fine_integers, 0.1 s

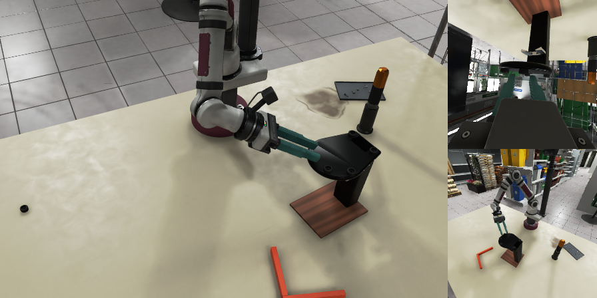R 409 25 219, 39 81 -43, -90 43 0, 26. Camera 937 -445 871, -65 32 -69, 42 91 2
40861,2511,21869,-11094,17649,7017,2585

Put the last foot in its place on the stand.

40173,335,22346,-11467,18231,6695,2985
